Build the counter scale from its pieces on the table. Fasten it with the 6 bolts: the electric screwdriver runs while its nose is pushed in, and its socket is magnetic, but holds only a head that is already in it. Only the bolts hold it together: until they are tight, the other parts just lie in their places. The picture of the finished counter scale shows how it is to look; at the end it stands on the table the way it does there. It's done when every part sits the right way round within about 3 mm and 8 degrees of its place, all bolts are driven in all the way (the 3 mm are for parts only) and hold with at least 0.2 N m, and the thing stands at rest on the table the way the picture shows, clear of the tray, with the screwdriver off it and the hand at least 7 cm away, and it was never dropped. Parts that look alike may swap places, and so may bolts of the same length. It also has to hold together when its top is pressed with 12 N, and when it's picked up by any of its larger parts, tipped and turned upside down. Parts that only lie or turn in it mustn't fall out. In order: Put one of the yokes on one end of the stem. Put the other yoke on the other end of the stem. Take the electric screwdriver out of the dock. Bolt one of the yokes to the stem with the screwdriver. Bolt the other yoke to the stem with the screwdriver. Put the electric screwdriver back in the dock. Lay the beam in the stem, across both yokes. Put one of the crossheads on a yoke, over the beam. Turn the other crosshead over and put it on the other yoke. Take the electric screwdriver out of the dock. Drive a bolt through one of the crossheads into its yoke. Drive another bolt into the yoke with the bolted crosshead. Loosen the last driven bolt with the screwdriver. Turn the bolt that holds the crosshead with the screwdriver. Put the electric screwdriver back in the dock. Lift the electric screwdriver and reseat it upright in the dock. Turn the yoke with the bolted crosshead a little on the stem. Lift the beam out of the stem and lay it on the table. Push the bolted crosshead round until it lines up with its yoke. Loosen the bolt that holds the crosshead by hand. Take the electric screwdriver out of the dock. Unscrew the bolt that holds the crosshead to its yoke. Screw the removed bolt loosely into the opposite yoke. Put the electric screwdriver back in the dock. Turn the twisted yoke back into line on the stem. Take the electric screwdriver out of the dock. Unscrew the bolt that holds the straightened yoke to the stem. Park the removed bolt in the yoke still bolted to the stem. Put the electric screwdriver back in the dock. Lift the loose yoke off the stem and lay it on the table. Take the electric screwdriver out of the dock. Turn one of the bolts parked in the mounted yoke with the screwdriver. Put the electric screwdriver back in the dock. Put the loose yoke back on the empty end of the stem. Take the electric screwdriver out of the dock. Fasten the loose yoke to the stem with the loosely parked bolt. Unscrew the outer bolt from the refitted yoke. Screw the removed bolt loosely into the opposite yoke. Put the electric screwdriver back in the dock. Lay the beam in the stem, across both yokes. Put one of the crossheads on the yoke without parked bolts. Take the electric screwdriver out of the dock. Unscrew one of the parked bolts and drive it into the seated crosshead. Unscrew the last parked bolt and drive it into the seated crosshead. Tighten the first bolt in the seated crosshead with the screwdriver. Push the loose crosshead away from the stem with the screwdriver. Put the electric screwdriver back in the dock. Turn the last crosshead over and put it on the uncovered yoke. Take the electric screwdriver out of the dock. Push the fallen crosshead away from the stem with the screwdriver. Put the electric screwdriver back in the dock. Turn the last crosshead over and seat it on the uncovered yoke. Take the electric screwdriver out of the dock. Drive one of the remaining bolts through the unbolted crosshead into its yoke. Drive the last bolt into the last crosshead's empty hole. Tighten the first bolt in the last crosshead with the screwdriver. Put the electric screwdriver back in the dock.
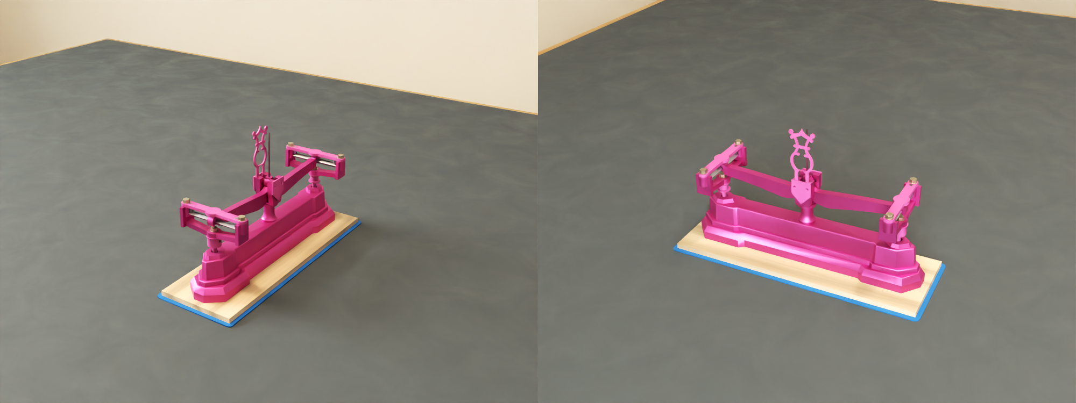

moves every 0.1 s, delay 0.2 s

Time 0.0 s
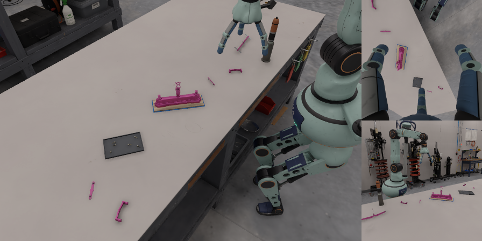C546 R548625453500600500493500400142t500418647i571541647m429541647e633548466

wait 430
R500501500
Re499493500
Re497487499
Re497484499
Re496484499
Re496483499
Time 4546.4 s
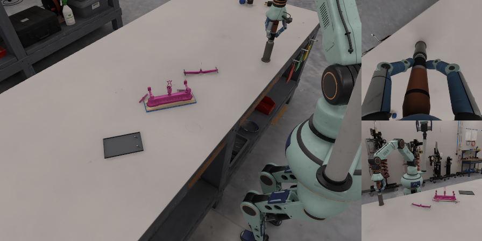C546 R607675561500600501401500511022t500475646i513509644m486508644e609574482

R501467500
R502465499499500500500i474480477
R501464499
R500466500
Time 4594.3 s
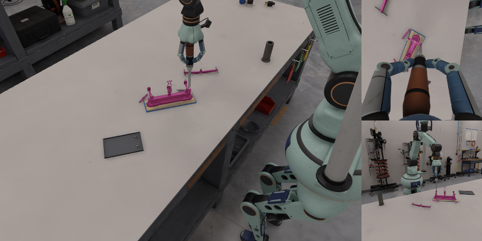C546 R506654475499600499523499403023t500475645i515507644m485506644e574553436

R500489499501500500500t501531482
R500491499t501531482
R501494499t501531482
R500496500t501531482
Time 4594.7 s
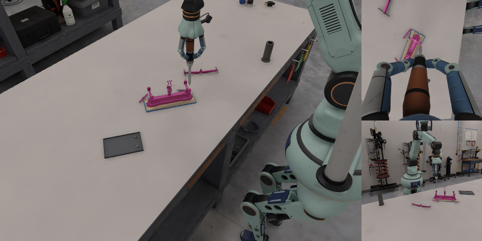C546 R506650474499600500523500403023t500475645i515507644m485506644e576552435

R500498500t501531482
Rt501531482i473477476
Rt501531482
Rt501531482
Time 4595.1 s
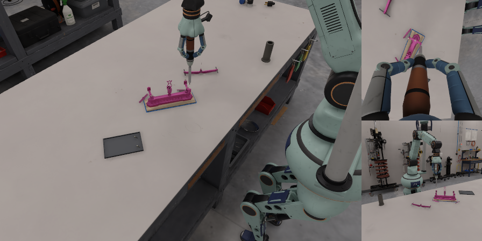C546 R506649474499600500523500403023t500475645i515507644m485506644e576552434

Rt501531482
Rt501531482
Rt501531482
Rt501531482
Rt501531482
Rt501531482
Rt501531482
Rt501531482
Rt501531482m520486485
Rt501531482
Rt501531482
Rt501531482
Rt501531482
Rt501531482
Rt501531482
Rt501531482
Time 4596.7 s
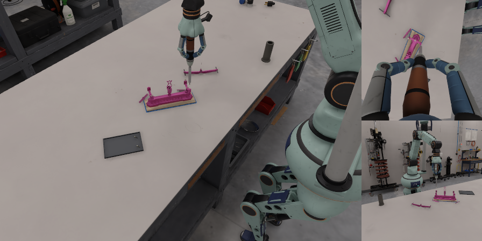C546 R506649474499600500523500403023t500475645i515507644m485507644e576552434

Rt501531482
Rt501531482
Rt501531482
Rt501531482i473478476
Rt501531482
Rt501531482
Rt501531481
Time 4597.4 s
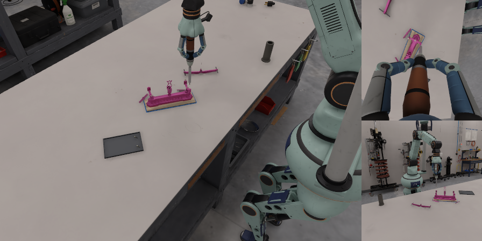C546 R506649474499600500523500403023t500475645i515507644m485507644e576552434

Rt501531481
Rt501531481
Rt501531482
Rt501531482
Rt501531482
Rt501531482
Rt501531482
Rt501531482i473477475
Rt501531482
Rt501531482m521486485
Rt501530482
Rt501531482
Rt501531482
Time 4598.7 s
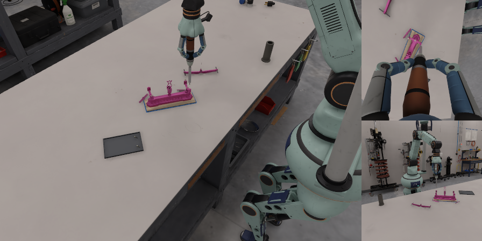C546 R506649474499600500523500403023t500475645i515507644m485507644e576552434

Rt501531482
Rt501531482
Rt501531482
Rt501531482
Rt501531482
Rt501531482
Rt501531482
Rt501531482
Rt501531482
Rt501531482
Rt501531482
Rt501531482
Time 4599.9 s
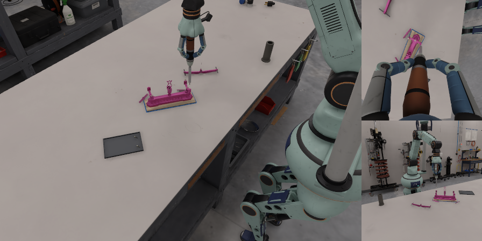C546 R506649474499600500523500403023t500475645i515507644m485507644e576552434

Rt501531482
R500498500t501531482
R499494500500502501500t501531482
R496488499501504502500t501531482
R491481498501506502500t501531482
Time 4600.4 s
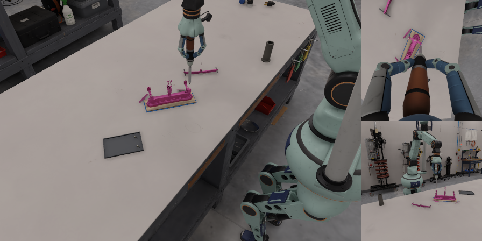C546 R506648474499600500522500402023t500475645i515507644m485507644e576551434

R485477497501508502500t501531482
R477476496501509502500t501531482
R470478495501509502500t501531482
R463486496500509502500t501531482
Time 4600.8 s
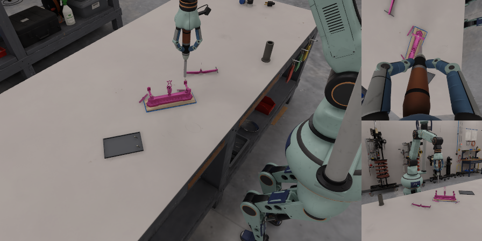C546 R501640473496600502513502401023t500475645i515507644m485507644e577551433

R459495496499509502500t501531482
R458505497499509502500t501531482
R459513497499509501500t501531482
R462522499499509499500t501530482
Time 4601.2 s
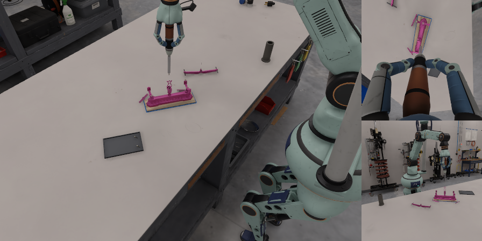C546 R484635472494600502499502400023t500475645i515507644m485507644e568557434

R467528500499510498500t501531482
R474529501499510498500t501531482
R481525500499508499500t501531482
R488519500500506499500t501530482
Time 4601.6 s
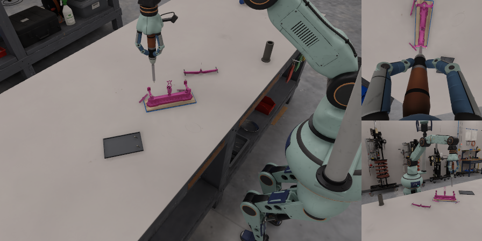C546 R467647471498600501482501402023t500475645i515507644m485507644e550577438

R493512499500504499500t501531482
R496506499t501531482
Rt501531482
Rt501531482
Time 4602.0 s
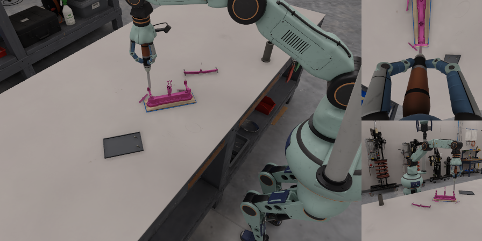C546 R463654471499600501476500403023t500475645i515507644m485507644e545584439

Rt501531482
Rt501531482
Rt501531482
Rt501531482
Rt501531482
Rt501531482
Rt501531482
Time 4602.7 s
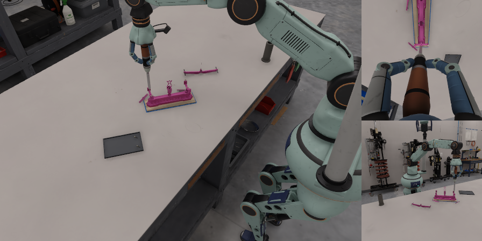C546 R463654471499600501476500403023t500475645i515507644m485507644e545584439

Rt501531482
Rt501530482
Rt501530482
Rt501531482
Rt501531482
Rt501531482
Rt501530482
Rt501530482
Rt501531482
Rt501531482
Rt501531482
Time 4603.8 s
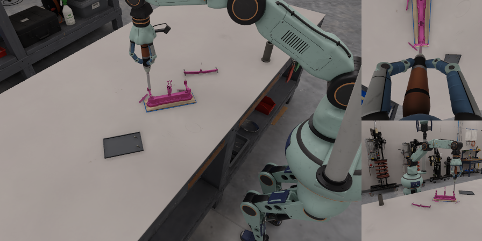C546 R463654471499600501476500403023t500475645i515507644m485507644e545584439

Rt501530482
Rt501530482
Rt501531482
Rt501531482
Rt501531482m521485484
R500501499t501530482
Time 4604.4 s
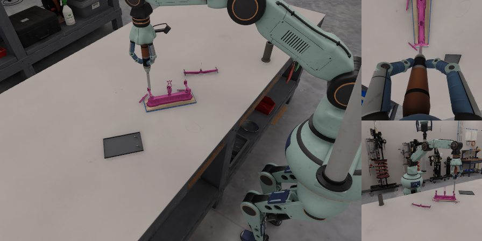C546 R463654471499600501476500403023t500475645i515507644m485507644e545584439

R501502499t501530482i472478475
R501503499t501531482
R501503499t501531482
R501504499t501531482
R501504499t501531482
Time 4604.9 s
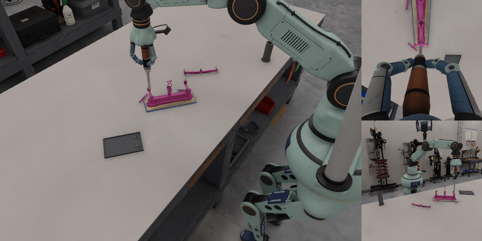C546 R464655470499600501476500403023t500475645i515507644m485507644e545584438

R501504499t501531482
R501504499t501530482
R501504499t501530482
R500503499t501531482
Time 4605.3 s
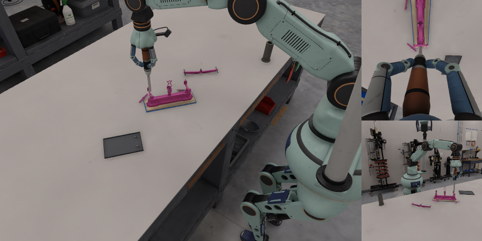C546 R464657470499600501476500403023t500475645i515507644m485507644e545583438

R500503500t501531482
R500503500t501531482
R500503500t501530482
R500502500t501530483
